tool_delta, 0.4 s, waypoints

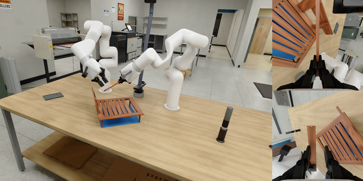R -190 357 980, 64 71 -29, -64 70 30, 36. L -78 374 1066, -64 71 30, -65 -70 30, 4. Camera 646, 2 38 92, 100 -5 0

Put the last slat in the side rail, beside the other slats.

R500500500 L501499519499500500496
